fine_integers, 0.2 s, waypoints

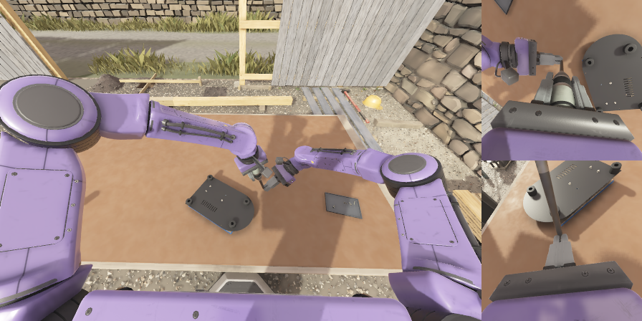R 505 -105 73, -32 69 -65, 91 43 0, 2. L 481 -52 212, 11 -29 -95, -40 86 -31, 34. Base. Camera 127 2 717, 64 1 -77, 2 -100 0
50459,-10540,7278,-12580,-19815,-5819,184,48052,-5177,21204,-6583,29828,-4754,3418,0,0,0

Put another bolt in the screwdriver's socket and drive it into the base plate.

50425,-10466,7405,-12537,-19763,-5860,0,48708,-6706,21530,-6490,30319,-2993,994,-8,0,-3
